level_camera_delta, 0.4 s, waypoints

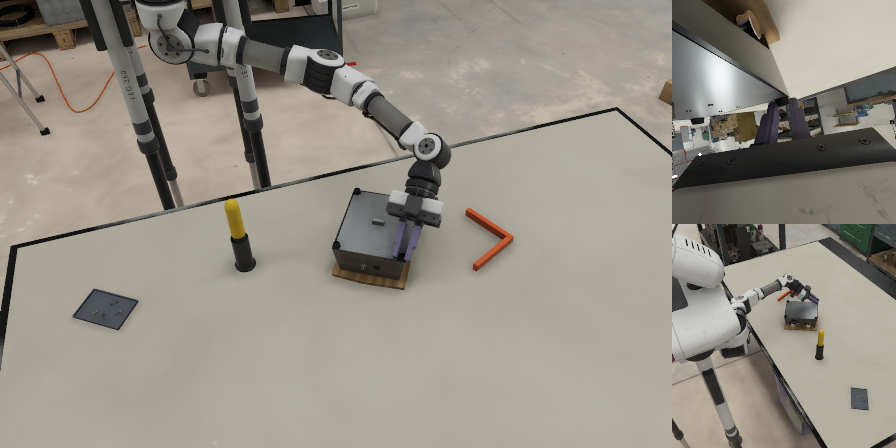R 105 847 737, -32 57 -76, 92 0 -39, 16. Base. Camera 954, -3 72 70, 100 4 0

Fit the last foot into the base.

R500503500501500500514 B500500500
